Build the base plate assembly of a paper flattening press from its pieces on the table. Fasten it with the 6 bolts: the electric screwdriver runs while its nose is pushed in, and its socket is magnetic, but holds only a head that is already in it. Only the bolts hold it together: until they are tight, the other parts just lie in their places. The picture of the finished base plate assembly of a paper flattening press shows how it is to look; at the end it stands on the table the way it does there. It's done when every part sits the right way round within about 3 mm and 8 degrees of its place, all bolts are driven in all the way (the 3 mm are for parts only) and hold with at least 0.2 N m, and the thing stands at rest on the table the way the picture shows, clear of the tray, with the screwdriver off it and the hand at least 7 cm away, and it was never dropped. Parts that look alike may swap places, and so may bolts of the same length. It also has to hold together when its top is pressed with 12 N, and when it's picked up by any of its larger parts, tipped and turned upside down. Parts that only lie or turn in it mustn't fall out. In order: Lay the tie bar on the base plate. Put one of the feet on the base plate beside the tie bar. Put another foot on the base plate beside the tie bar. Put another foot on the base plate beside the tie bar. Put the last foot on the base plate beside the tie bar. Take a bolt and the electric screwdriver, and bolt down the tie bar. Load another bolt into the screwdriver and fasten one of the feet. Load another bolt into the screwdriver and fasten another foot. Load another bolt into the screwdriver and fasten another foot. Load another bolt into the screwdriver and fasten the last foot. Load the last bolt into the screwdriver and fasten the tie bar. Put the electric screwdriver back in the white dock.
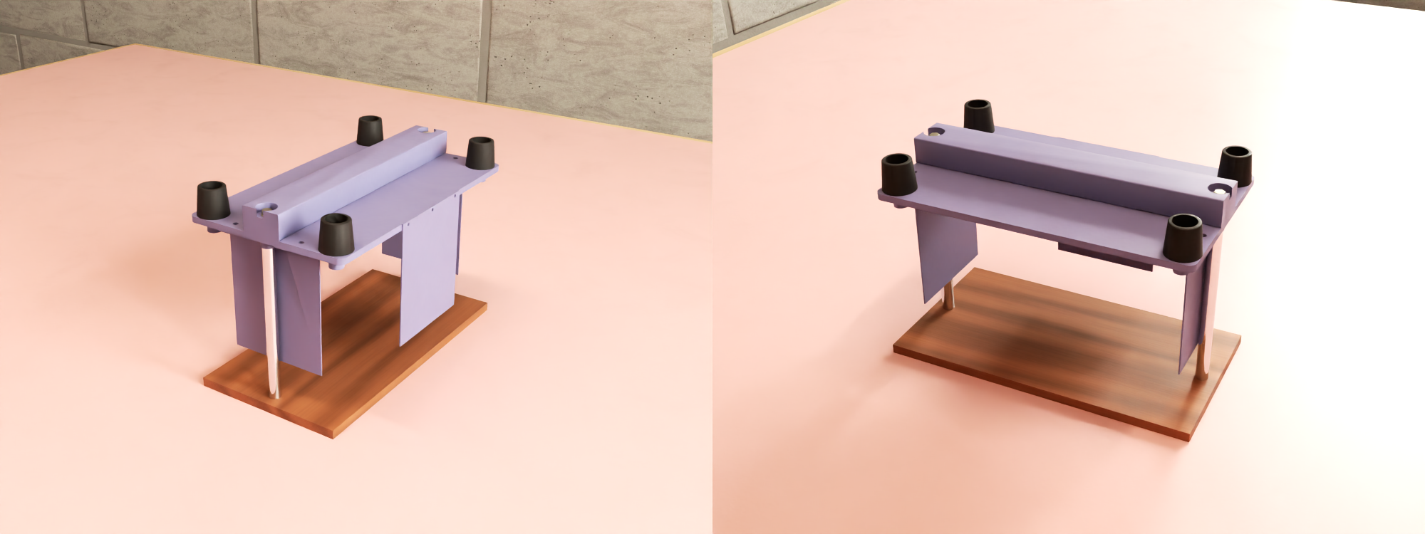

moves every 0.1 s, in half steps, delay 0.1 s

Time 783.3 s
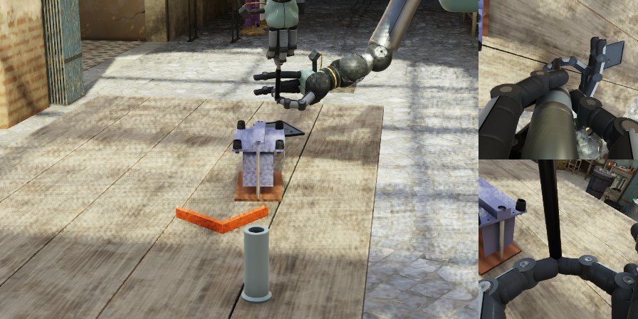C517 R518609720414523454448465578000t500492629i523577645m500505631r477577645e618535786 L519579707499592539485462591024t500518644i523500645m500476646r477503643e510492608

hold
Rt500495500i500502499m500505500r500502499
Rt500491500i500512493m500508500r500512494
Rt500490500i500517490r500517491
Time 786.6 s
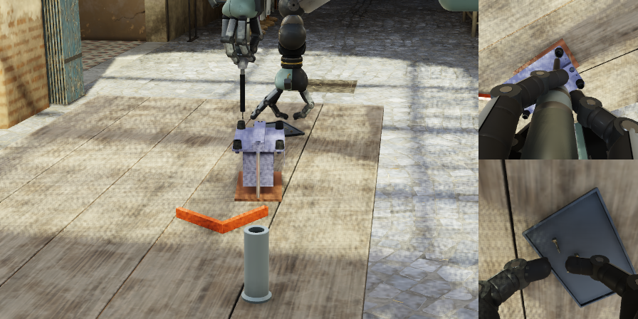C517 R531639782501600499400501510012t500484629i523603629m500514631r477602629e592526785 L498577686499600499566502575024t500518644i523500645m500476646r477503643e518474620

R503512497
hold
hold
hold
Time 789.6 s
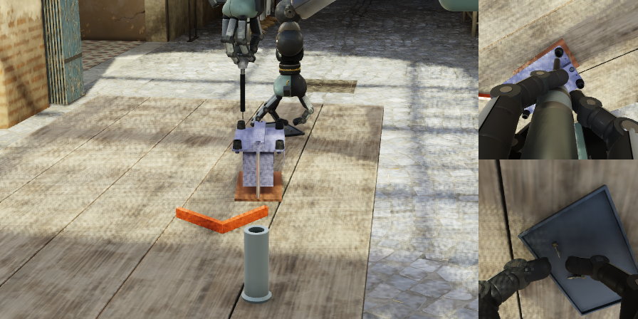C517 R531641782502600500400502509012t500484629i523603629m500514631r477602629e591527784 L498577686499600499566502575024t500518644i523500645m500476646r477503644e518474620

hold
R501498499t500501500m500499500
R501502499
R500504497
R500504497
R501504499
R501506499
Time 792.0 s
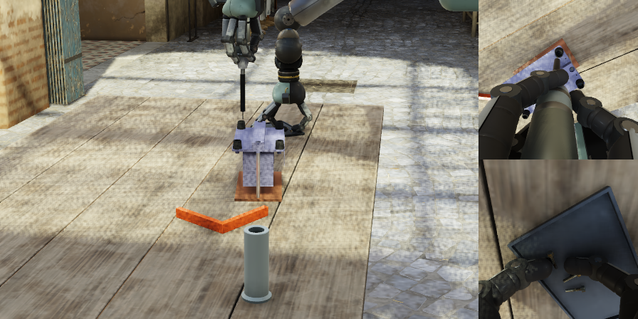C517 R531646782502600500400502509010t500485629i523603629m500513630r477602629e589530782 L498577686499600499566502575024t500518644i523500645m500476646r477503643e518474620

hold
hold
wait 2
R501498499
hold
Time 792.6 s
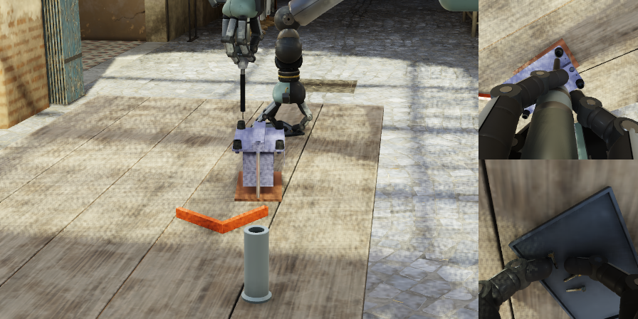C517 R531646782502600500400502509010t500485629i523603629m500513631r477602629e589530782 L498577686499600499566502575024t500518644i523500645m500476646r477503643e518474620

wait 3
Rt500503500m500496500
Rt500504500m500495500
Rt500504500m500495500
Rt500504500m500495500
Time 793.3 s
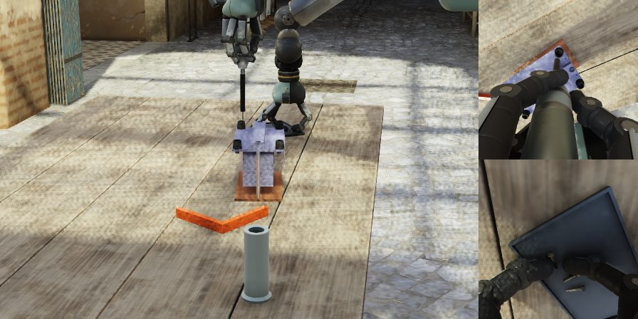C517 R531646782502600500400502509004t500488629i523603629m500509631r477602629e589530782 L498577686499600499566502575024t500518644i523500645m500476646r477503643e518474620

Rt500504500m500495500
Rt500504500
Rt500504500
Rt500500499i500499501m500498498r500499501
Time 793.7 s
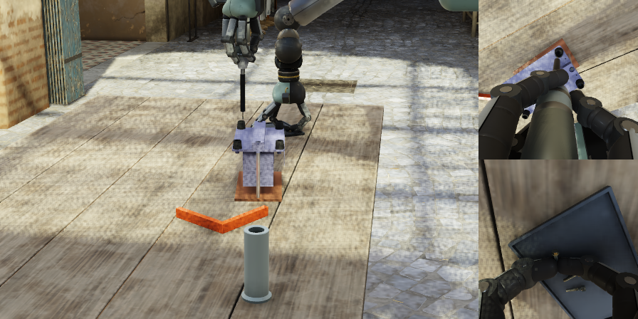C517 R531646782502600500400502509000t500491629i523603629m500506631r477602629e589530782 L498576686499600499566502575024t500518644i523500645m500476646r477503643e518474620

Rt500502497i500495504m500494496r500495504
Ri500494505r500494505 Lr500500499
Rt500504497i500494505m500493496r500494505
Ri500494505m500492496r500494505
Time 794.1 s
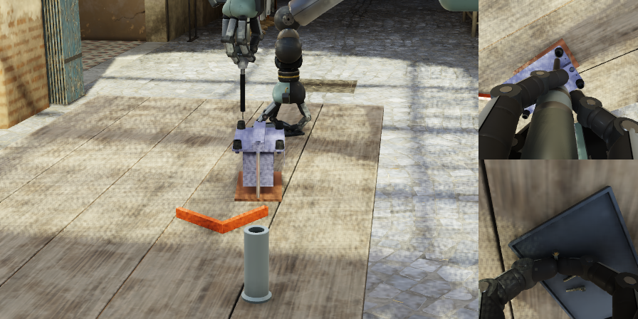C517 R530646782502600500400502509000t500490629i523599632m500505630r477598632e589530782 L498577686499600499566502575024t500518644i523500645m500476646r477503643e518474620

Rt500505498i500494505r500494505 Lr500499501
Ri500494505r500494505
Ri500494505r500493505
Rt500505497i500494505m500492495
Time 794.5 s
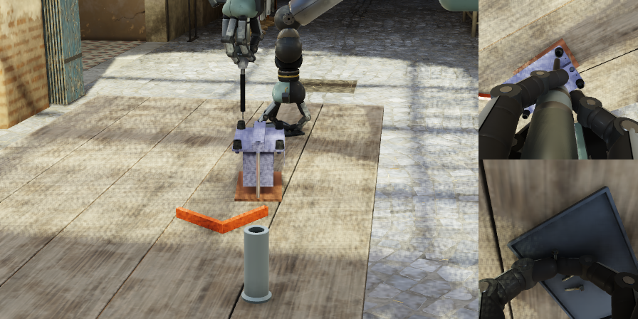C517 R530646782501600500400501509000t500491629i523596635m500505631r477596635e589530782 L498576686499600499566502575024t500518644i523500645m500476646r477503643e518474620

Ri500493505
Rr500493504
Rr500493504
Rr500493504
Rr500493504
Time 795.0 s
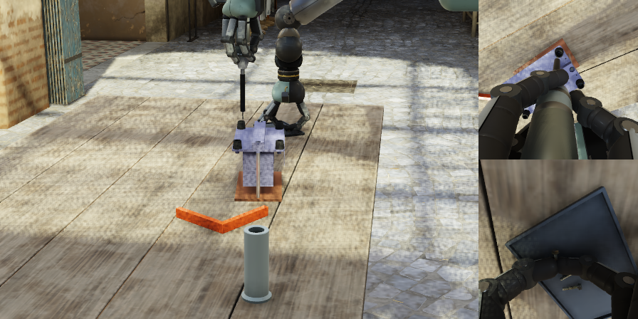C517 R530645782500600500400500509000t500491629i523592638m500505631r477591638e590530783 L498577686499600499566502575024t500518644i523500645m500476646r477503643e518474620

hold
Rr500493504
hold
Rt500503499i500497502m500495497
Ri500499500
Ri500501499r500495503
Rt500502498i500502499r500496502
Rr500497502
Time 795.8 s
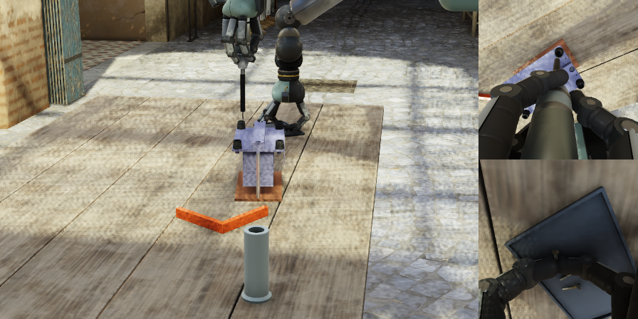C517 R530645782500600500400500509000t500491629i523592638m500504631r477591638e590530783 L498577686499600499566502575024t500518644i523500645m500476646r477503643e518474620

Rt500503498i500502499r500497502
Rm500495497
hold
Rr500496503
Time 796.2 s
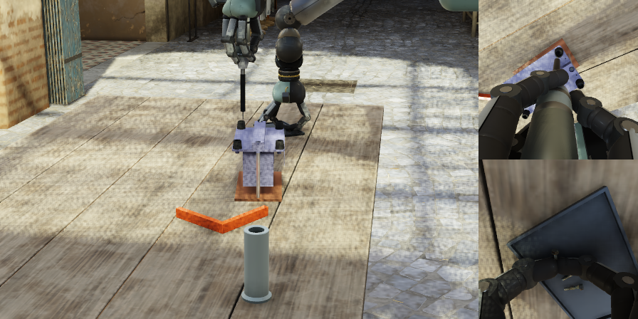C517 R530646782500600500400500509000t500491629i523595636m500504631r477593637e590530783 L498576686499600499566502575024t500518644i523500645m500476646r477503643e518474620

hold
hold
hold
hold
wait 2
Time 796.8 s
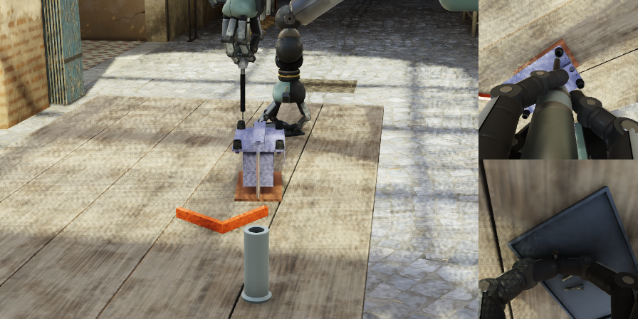C517 R530646782500600501400500509000t500492629i523595635m500504630r477593637e590530783 L498576686499600499566502575024t500518644i523500645m500476646r477503643e518474620

hold
hold
hold
hold
Rm500495497
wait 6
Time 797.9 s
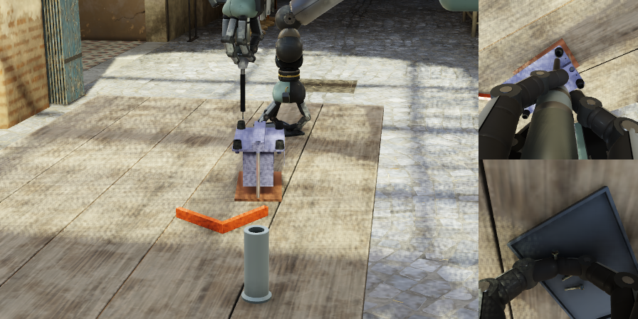C517 R530646782500600501400500509000t500492629i523595635m500504630r477593637e590530783 L498576686499600499566502575024t500518644i523500645m500476646r477503643e518474620

hold
hold
hold
hold
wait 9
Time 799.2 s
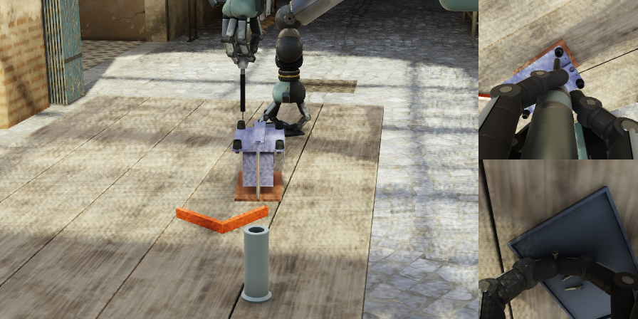C517 R530646782500600501400500509000t500492629i523595635m500504630r477593637e590530783 L498576686499600499566502575024t500518644i523500645m500476646r477503643e518474620

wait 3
Rt500504498i500498501m500494496r500494504
Ri500497502m500493496r500493504
Rt500505497i500495504m500492495
Ri500493504r500493504
Rt500504498i500493504m500493496
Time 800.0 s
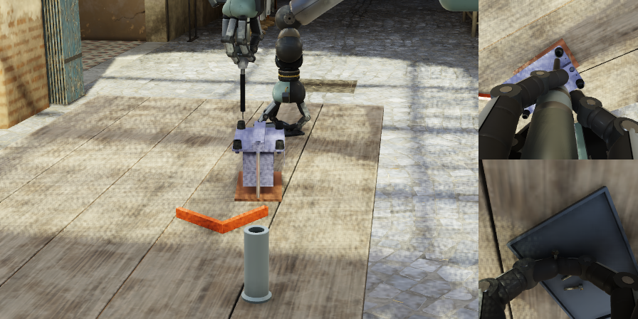C517 R530646782500600501400500509000t500492629i523594636m500504631r477592637e590530783 L498577686499600499566502575024t500518644i523500645m500476646r477503643e518474620

Rt500503498i500496503m500495497r500493504
Ri500493504m500494496r500494504
Rt500504498i500494504
Ri500496503m500493495
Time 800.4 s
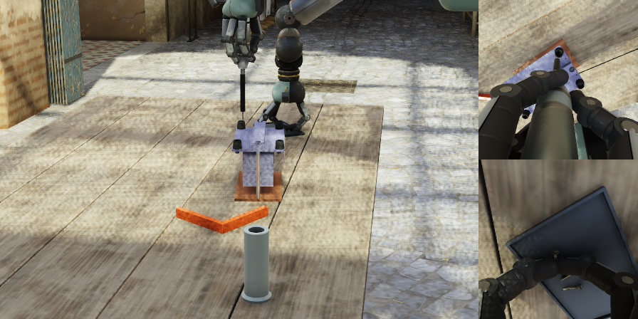C517 R530645782500600500400500509000t500492629i523592637m500504631r477591638e590530783 L498576686499600499566502575024t500518644i523500645m500476646r477503643e518474620

Rt500505497i500493504m500492495r500493504 Lr500501500
Ri500494504
Rt500503498i500496502m500495497
Ri500496503m500494496 Lr500499500
Rt500504498i500495503
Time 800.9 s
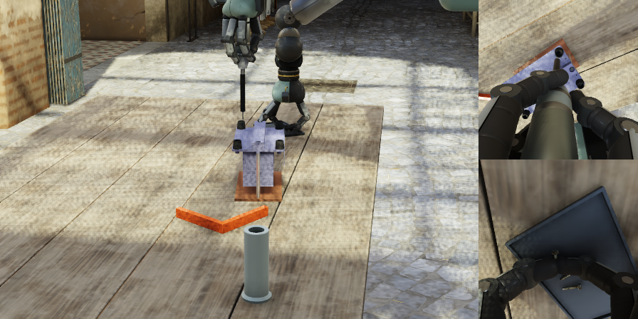C517 R530645782500600500400500509000t500492629i523592638m500504631r477591638e590530783 L498577686499600499566502575024t500518644i523500645m500476646r477503643e518474620

Rt500505497m500493495
Ri500495503m500492495
Ri500493504
Rt500504498m500494496
Rt500503498i500494503m500495497
Ri500495503r500495503
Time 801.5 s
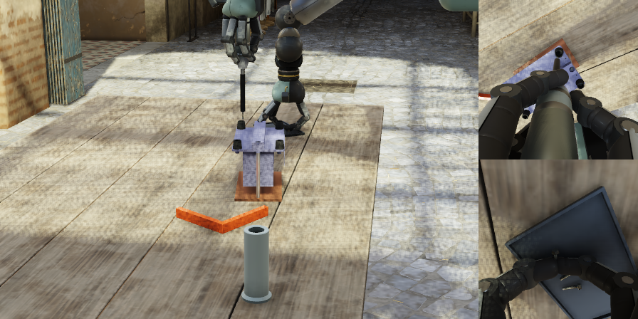C517 R530645782500600500400500509000t500492629i523591638m500504631r477590638e590530783 L498577686499600499566502575024t500518644i523500645m500476646r477503643e518474620

Rt500504498i500494504m500494496
Rt500504497i500493504m500493495r500494504
Rt500505497i500493504m500492495
Rr500493504
Rt500503498m500495497
hold
Ri500495503r500495503
Rt500504498m500494496
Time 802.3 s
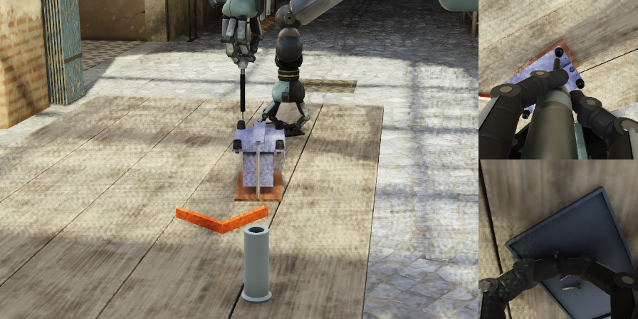C517 R530645782500600500400500509000t500492629i523591638m500504631r477590638e590530783 L498577686499600499566502575024t500518644i523500645m500476646r477503643e518474620

Rt500504497i500494504m500493495
Rt500505497i500493504m500492495r500493504
hold
Rt500503498m500495497
Ri500494504r500495503
Ri500496503r500496503
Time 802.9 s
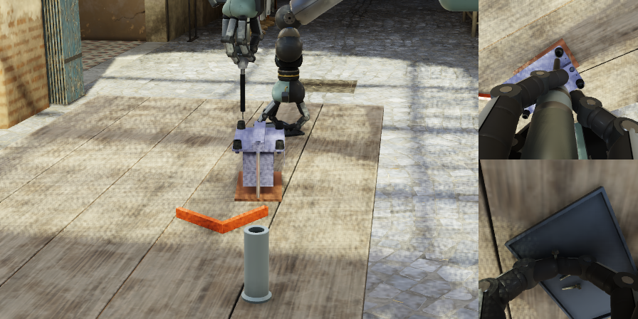C517 R530645782500600500400500509000t500492629i523590638m500504631r477590638e590530783 L498577686499600499566502575024t500518644i523500645m500476646r477503643e518474620

Rt500504498i500495503m500494496
Rm500493495r500494504
Rt500505497i500493504m500492495
Rt500503498m500495497
Ri500494504r500495503
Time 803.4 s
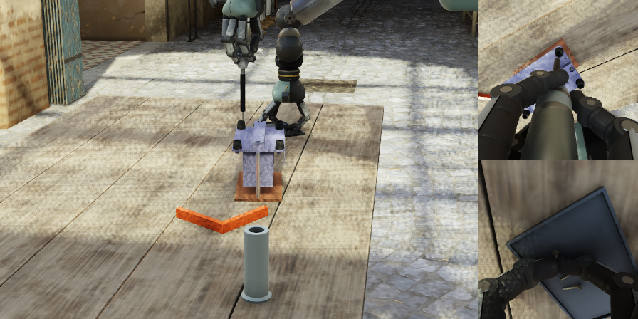C517 R530645782500600500400500509000t500492629i523591638m500504631r477591638e590530783 L498576686499600499566502575024t500518644i523500645m500476646r477503643e518474620

Ri500496503r500496502
Rt500504498i500495503m500494496
Rm500493496r500494504
Rt500505497i500494504m500492495r500493504
Rt500503498i500493504m500495497
Ri500495503r500495503
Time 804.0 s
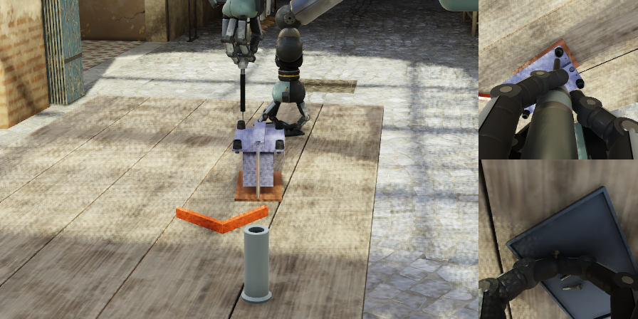C517 R530645782500600500400500509000t500492629i523591638m500504631r477591638e590530783 L498576686499600499566502575024t500518644i523500645m500476646r477503643e518474620

Ri500496502r500496502
Rt500504498m500494496
Rt500504497i500494504r500494503
Rt500505497m500493495r500495503
Rt500503498i500494504m500495497r500496503
Ri500495503r500497502
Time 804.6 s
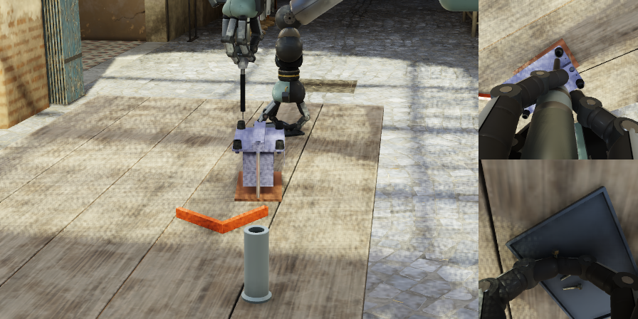C517 R530645782500600500400500509000t500492629i523591638m500504631r477591638e590530783 L498576686499600499566502575024t500518644i523500645m500476646r477503643e518474620

Ri500496502
Rt500504498m500494496r500496503
Rt500504497i500494504r500495503
Rm500493495r500494504
Rt500503498i500494504m500495497
Ri500495503r500495503
Ri500496502r500496502
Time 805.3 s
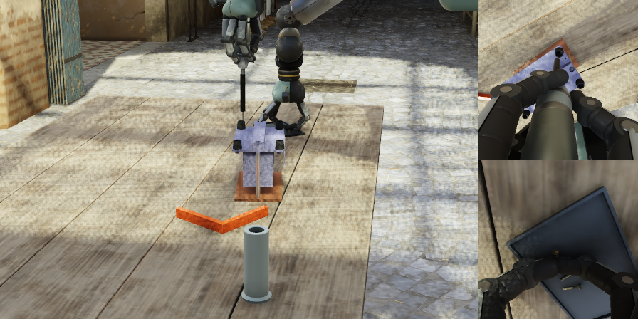C517 R530645782500600500400500509000t500492629i523591638m500504631r477591638e590530783 L498576686499600499566502575024t500518644i523500645m500476646r477503643e518474620

Rm500494496
Rt500504498i500494504m500493496r500495503
Rt500504497i500494504
Rt500503498m500495497r500496503
Ri500495503
Ri500497502r500497502
Rt500504498i500496502m500494496r500496503
Rt500504497i500494503r500494504
Rt500504498i500493504r500493504
Rt500503498i500495503m500495497r500495503
Ri500497502r500496502
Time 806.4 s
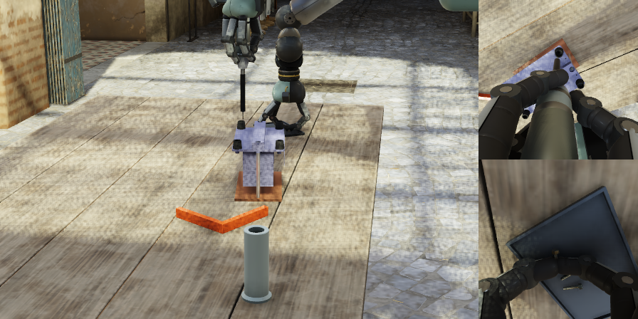C517 R530645782500600500400500509000t500492629i523591638m500504631r477591638e590530783 L498577686499600499566502575024t500518644i523500645m500476646r477503643e518474620

Rr500497502
Ri500498502r500498502
Rt500504498i500496503m500494496r500496502
Rt500504497i500494504r500494504
Rt500503498m500495497r500495503 L500498500
Ri500496503 L499502504
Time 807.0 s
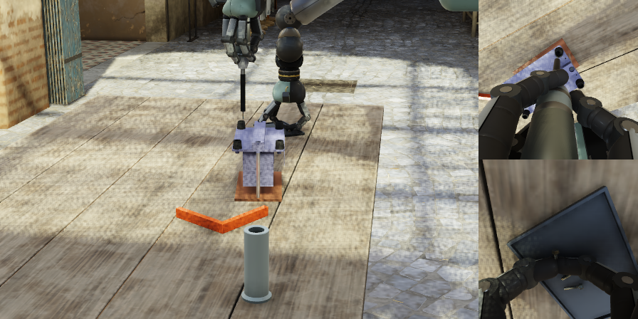C517 R530645782500600500400500509000t500492629i523591638m500504631r477592638e590530783 L498576686498600499566502575024t500518644i523500645m500476646r477503643e518474621

Ri500497502r500496502 L500506506
Rr500497502 L500508506
Ri500498501 L500510503
Rr500498502 L501510499
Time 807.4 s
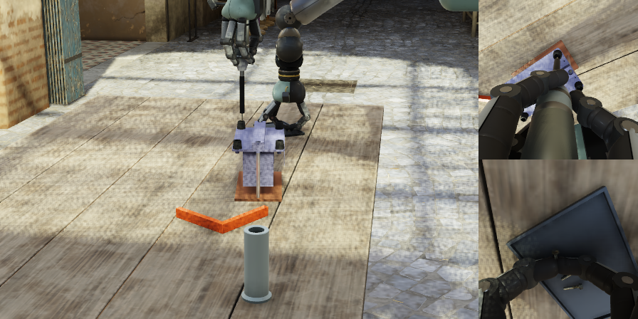C517 R530645782500600500400500509000t500492629i523592638m500504631r477592637e590530783 L498578687499600499566502575024t500518644i523500645m500476646r477503643e518476622

L503506497
Rr500497502 L503502497
Rr500499501
hold
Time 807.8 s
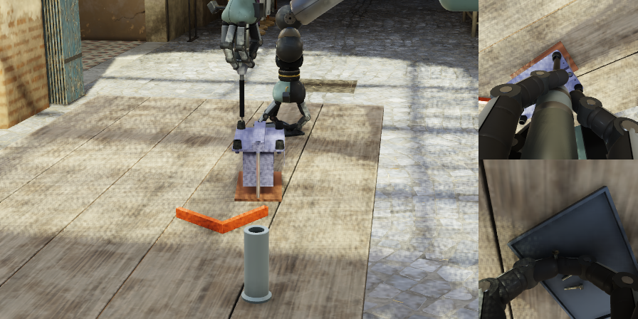C517 R530645782500600500400500509000t500492629i523592637m500504631r477593637e590530783 L498580687499600499566502575024t500518644i523500645m500476646r477503643e518477623

L500498497
Rr500501499
hold
Rr500501499 L503496497
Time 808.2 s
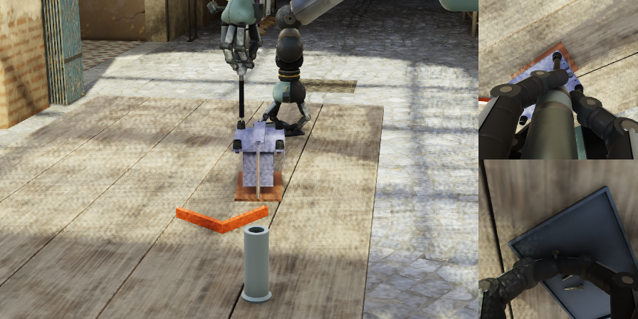C517 R530645782500600500400500509000t500492629i523593637m500504631r477594636e590530783 L497580687499600499566502575024t500518644i523500645m500476646r477503643e518477623

Rr500498501
Rr500497502
hold
Rr500496503
Lr500499501
Rr500497502
Lt500482492
hold
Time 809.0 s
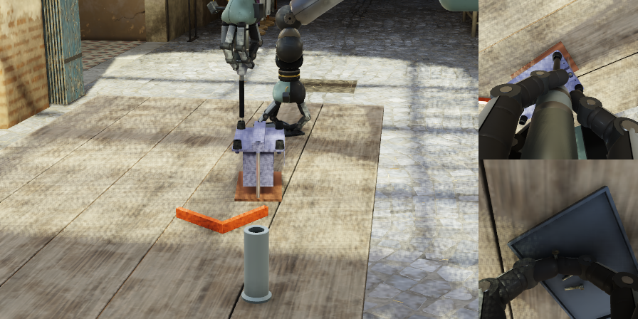C517 R530646782500600500400500509000t500492629i523593637m500504631r477594636e590530783 L498580687499600499566502575024t500518644i523500645m500476646r477503644e518477623

hold
Rr500497502
hold
hold
Rr500496502
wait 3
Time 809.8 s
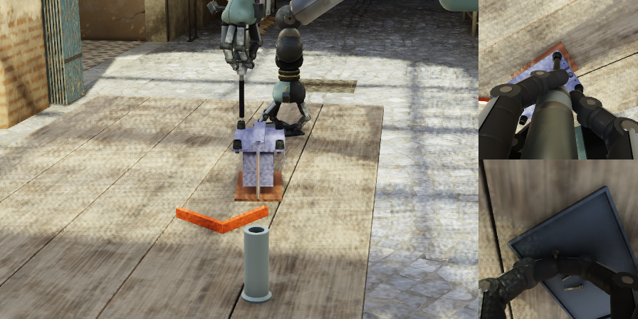C517 R530646782500600500400500509000t500492629i523593637m500504631r477593636e590530783 L498580687499600499566502575024t500518644i523500645m500476646r477503644e518477623

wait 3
Lr500500499
L500498497
L500500497
L500502497r500499501
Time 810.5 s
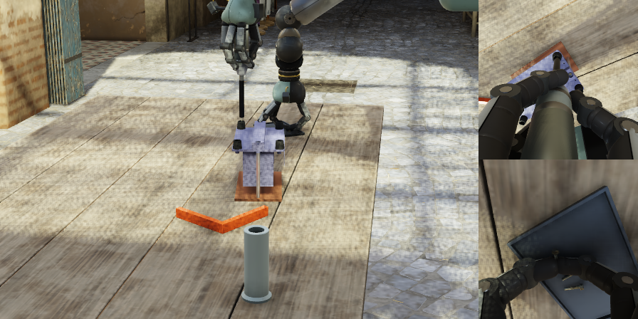C517 R530646782500600500400500509000t500492629i523593637m500504631r477593636e590530783 L497580687498600499566502575024t500518644i523500645m500476646r477503643e518477623

R501498499500500500500 L503496497
L501496496
hold
R503498497
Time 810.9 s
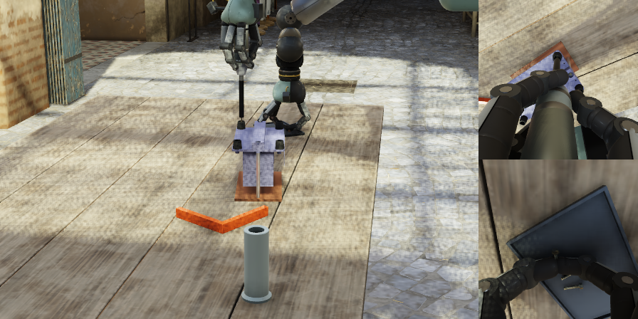C517 R530645783499600500400499509000t500492629i523592637m500504631r477592637e590530783 L497580687499600499566502575024t500518644i523500645m500476646r477503643e518477622

Rr500498502
hold
hold
hold
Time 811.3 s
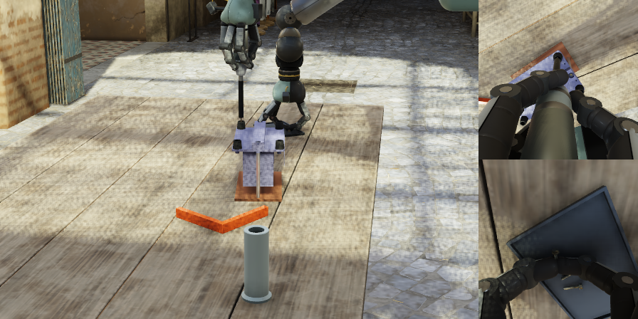C517 R530645782500600500400500509000t500492629i523592638m500504631r477592637e590530783 L497580687499600499566502575024t500518644i523500645m500476646r477503643e518477622

hold
hold
hold
hold
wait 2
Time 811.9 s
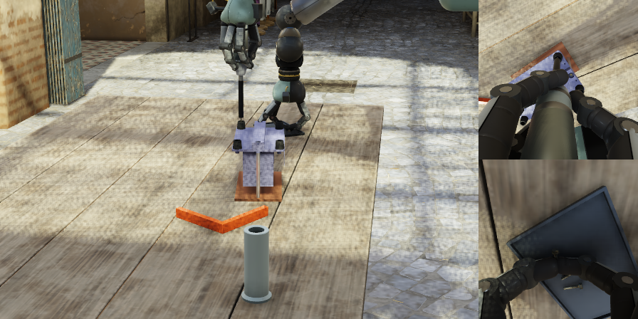C517 R530645782500600500400500509000t500492629i523592638m500504631r477592638e590530783 L497580687499600499566502575024t500518644i523500645m500476646r477503643e518477622

hold
hold
Lr500501500
hold
hold
Lr500499500
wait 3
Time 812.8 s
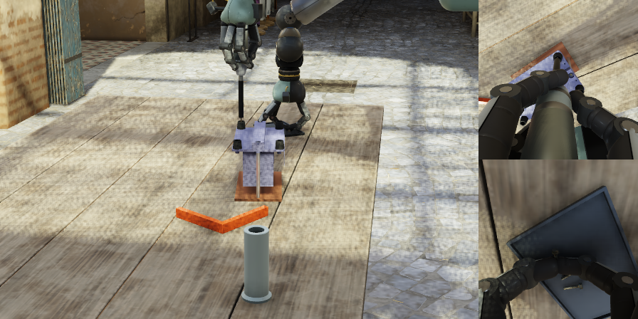C517 R530645782500600500400500509000t500492629i523592638m500504631r477592638e590530783 L497580687499600499566502575024t500518644i523500645m500476646r477503643e518477622

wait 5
L501494499
L503490497
L503486497
L503484494
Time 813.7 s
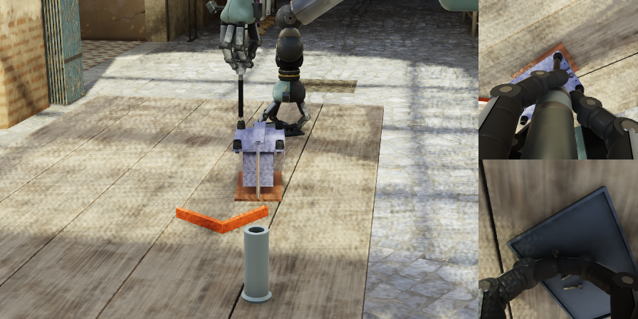C517 R530645782500600500400500509000t500492629i523592638m500504631r477592638e590530783 L497580687498600499566502575024t500518644i523500645m500476646r477503643e518476622

L503484494
L503488497
L504490498
L504492498
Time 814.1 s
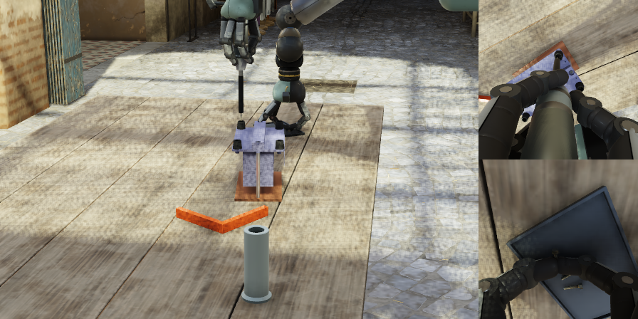C517 R530645782500600500400500509000t500492629i523592638m500504631r477592638e590530783 L497577687498600499566502575024t500518644i523500645m500476646r477503643e518474622

L506494497
L505496494
L505496494
L505496494
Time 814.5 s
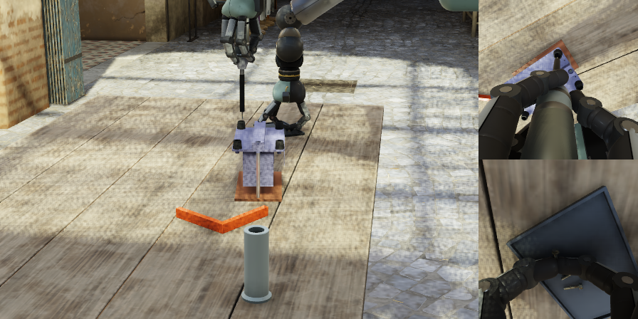C517 R530645782500600500400500509000t500492629i523592638m500504631r477592638e590530783 L498577686498600499566502575024t500518644i523500645m500476646r477503643e518474621

hold
hold
hold
hold
hold
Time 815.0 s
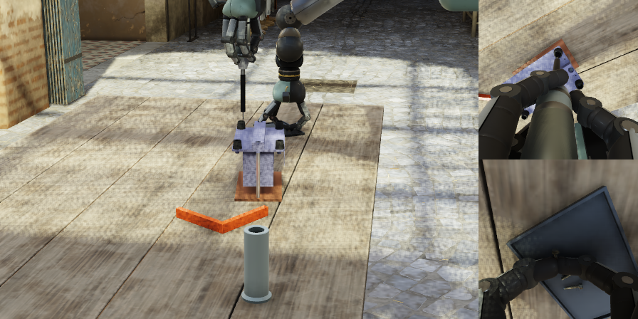C517 R530645782500600500400500509000t500492629i523592638m500504631r477592638e590530783 L498577686499600499566502575024t500518644i523500645m500476646r477503643e518474621

hold
hold
hold
hold
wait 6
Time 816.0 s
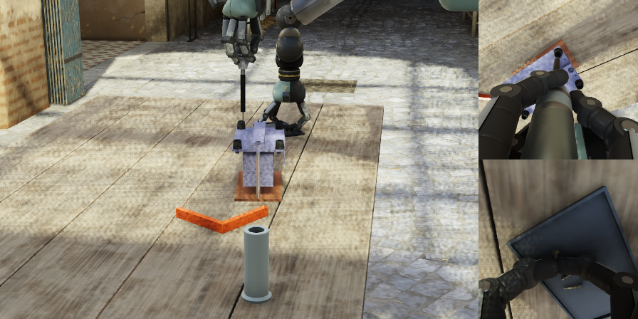C517 R530645782500600500400500509000t500492629i523592638m500504631r477592638e590530783 L498577686499600499566502575024t500518644i523500645m500476646r477503643e518474621

hold
hold
hold
hold
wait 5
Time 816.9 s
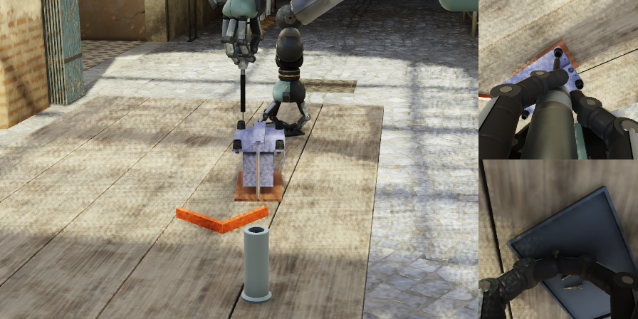C517 R530645782500600500400500509000t500492629i523592638m500504631r477592638e590530783 L498577686499600499566502575024t500518644i523500645m500476646r477503643e518474621

hold
hold
hold
hold
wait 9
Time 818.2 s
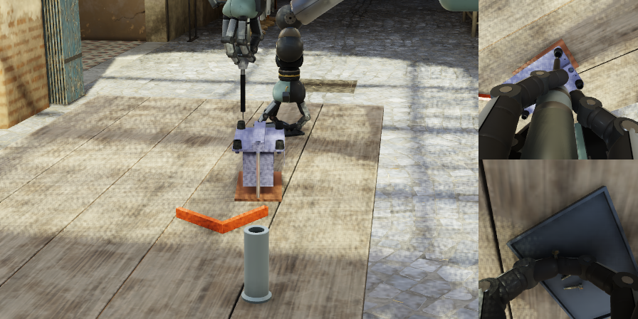C517 R530645782500600500400500509000t500492629i523592638m500504631r477592638e590530783 L498577686499600499566502575024t500518644i523500645m500476646r477503643e518474621

hold
hold
hold
hold
hold
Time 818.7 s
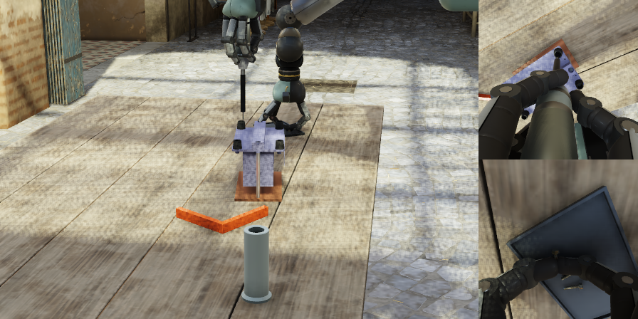C517 R530645782500600500400500509000t500492629i523592638m500504631r477592638e590530783 L498577686499600499566502575024t500518644i523500645m500476646r477503643e518474621

hold
hold
hold
hold
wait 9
